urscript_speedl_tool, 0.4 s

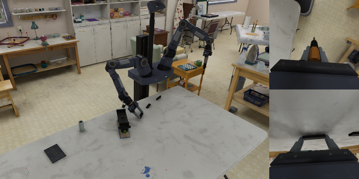R 61 1061 1418, 67 71 -24, 34 0 94, 74. L 756 778 1972, 0 100 1, 63 -1 78, 28. Base. Camera 1081, 1 50 87, 100 -1 0

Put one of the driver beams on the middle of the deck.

speedl(in_tool([-0.105, -0.016, -0.094, 0.08, 0.02, 0.41]), a=5) # right
rq_move(116) # right
speedl(in_tool([0.000, 0.000, 0.000, 0.00, 0.00, 0.00]), a=5) # left
rq_move(255) # left
set_base([0.000, 0.000, 0.000])
